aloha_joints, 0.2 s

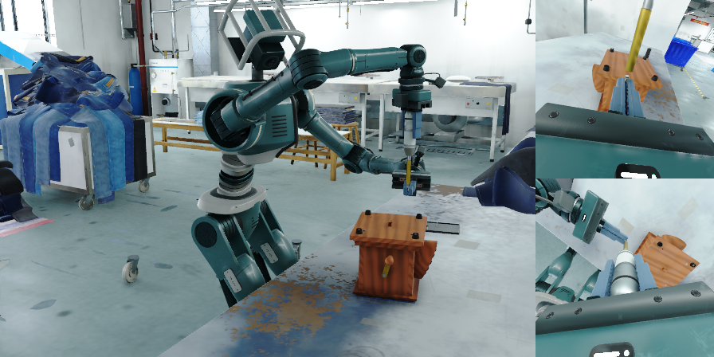R joints 121 16 -109 68 -59 90 -2, 533 -77 371, 4 3 -100, 77 -64 1, 31. L joints 45 19 -50 76 -59 47 -76, 530 -71 205, 9 -99 -8, -100 -9 0, 2. Torso joints 388. Base. Camera 816 -1626 623, -41 88 -24, 91 42 -2
[0.786, 0.328, -0.868, 1.335, -1.037, 0.821, -1.324, 0.02, 2.113, 0.278, -1.902, 1.193, -1.032, 1.572, -0.033, 0.28, 0.388, 0.000, 0.000, 0.000]

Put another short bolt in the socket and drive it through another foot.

[0.785, 0.328, -0.868, 1.335, -1.037, 0.821, -1.324, 0.04, 2.110, 0.278, -1.903, 1.200, -1.034, 1.566, -0.028, 0.00, 0.388, 0.000, 0.000, 0.000]
